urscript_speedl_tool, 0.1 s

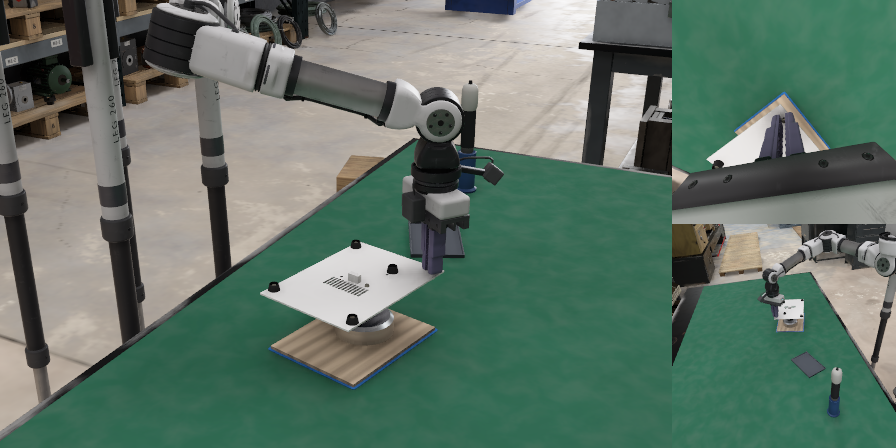R 136 556 1120, 0 100 0, 42 0 -91, 6. Base. Camera 670, 0 40 92, 100 1 0

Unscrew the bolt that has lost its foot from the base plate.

speedl(in_tool([0.001, -0.011, -0.001, -0.07, 0.01, -2.06]), a=5)
rq_move(255)
set_base([0.000, 0.000, 0.00])
